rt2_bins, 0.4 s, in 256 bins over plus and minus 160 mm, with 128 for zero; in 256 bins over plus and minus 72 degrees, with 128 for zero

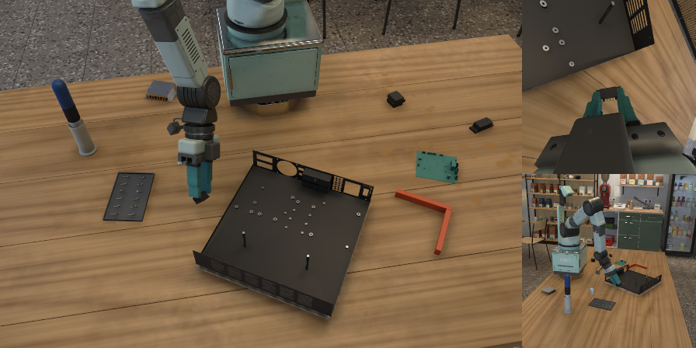R 390 -223 76, 55 -13 -83, 64 -58 51, 30. Camera 1050 -164 892, -64 8 -76, 15 99 -2

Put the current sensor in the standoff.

0 139 153 130 91 137 168 191
